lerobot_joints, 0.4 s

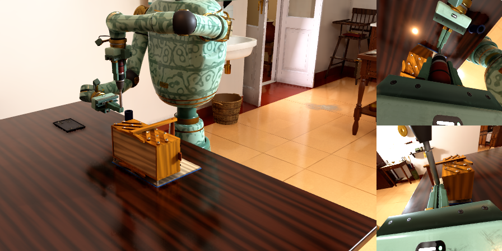R joints 24 -2 -15 76 114 -97 126, 444 57 173, -9 99 -13, 100 9 0, 2. L joints 108 23 -98 101 -111 102 -30, 443 66 317, 0 0 -100, -97 -26 0, 35. Torso joints 370. Base. Camera 1432 1478 757, -65 -67 -36, -72 70 1
{"right_j1.pos": 24.3, "right_j2.pos": -2.2, "right_j3.pos": -14.6, "right_j4.pos": 76.2, "right_j5.pos": 113.9, "right_j6.pos": -96.9, "right_j7.pos": 125.7, "right_grip.pos": 1, "left_j1.pos": 107.6, "left_j2.pos": 23.1, "left_j3.pos": -98.4, "left_j4.pos": 100.7, "left_j5.pos": -111.3, "left_j6.pos": 101.8, "left_j7.pos": -30.4, "left_grip.pos": 32, "t1.pos": 370.3, "forward.pos": 0.0, "left.pos": 0.0, "turn_left.pos": 0.0}

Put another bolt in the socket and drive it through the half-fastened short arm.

{"right_j1.pos": 24.4, "right_j2.pos": -2.1, "right_j3.pos": -14.8, "right_j4.pos": 77.1, "right_j5.pos": 114.4, "right_j6.pos": -96.8, "right_j7.pos": 126.5, "right_grip.pos": 0, "left_j1.pos": 107.5, "left_j2.pos": 23.0, "left_j3.pos": -98.5, "left_j4.pos": 100.7, "left_j5.pos": -111.4, "left_j6.pos": 101.7, "left_j7.pos": -30.3, "left_grip.pos": 23, "t1.pos": 370.4, "forward.pos": 0.0, "left.pos": 0.0, "turn_left.pos": 0.0}
